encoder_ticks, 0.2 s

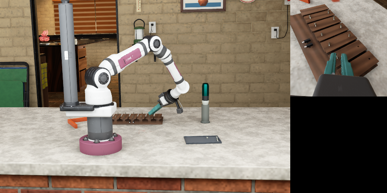R joints 45 61 84 38 77 -164, 438 -169 52, 45 65 -61, 83 -56 1, 10. Camera -1460 -347 487, 98 11 -18, 11 -99 -2
2561,2739,3001,2475,2925,181,10

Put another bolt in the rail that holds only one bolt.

2572,2678,3040,2435,2871,273,10
